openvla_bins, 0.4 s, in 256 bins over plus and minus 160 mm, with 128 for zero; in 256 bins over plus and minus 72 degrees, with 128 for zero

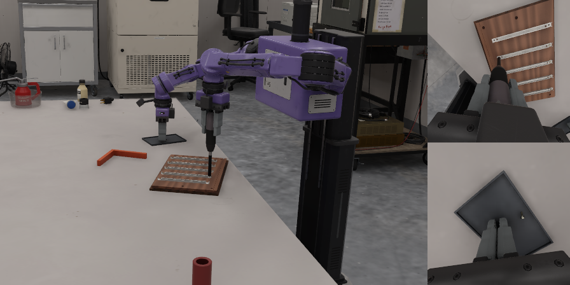R -199 -21 2257, -4 95 29, -5 -30 95, 6. L -7 -38 1814, -4 95 29, -84 -19 50, 32. Base. Camera 667, 4 -96 -29

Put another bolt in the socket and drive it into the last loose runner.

129 129 129 128 128 128 28 128 128 128 128 128 128 59 128 128 128
